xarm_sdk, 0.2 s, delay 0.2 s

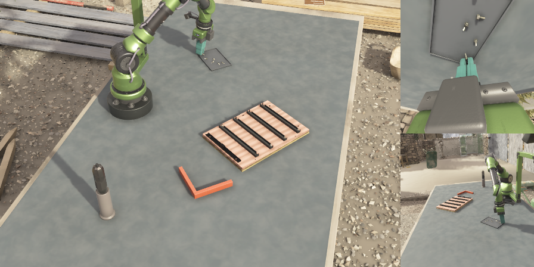R 151 413 20, -15 3 -99, -22 -97 0, 6. Camera 716 -1380 1203, -23 71 -66, 96 29 -2
arm.set_servo_cartesian([150.8, 413.3, 19.6, 179.8, 8.8, -13.0])
arm.set_gripper_position(50)

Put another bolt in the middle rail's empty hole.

arm.set_servo_cartesian([151.8, 411.3, 37.7, 179.7, 9.3, -12.5])
arm.set_gripper_position(43)
